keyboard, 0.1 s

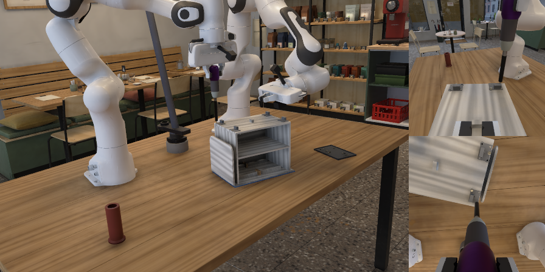R 23 202 1399, 0 100 0, -78 0 -63, 36. L 201 307 1411, -90 17 -40, -41 0 91, 9. Camera 1343, -2 30 96, 100 6 0

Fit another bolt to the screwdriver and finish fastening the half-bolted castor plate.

R> x10 L> d2 w1
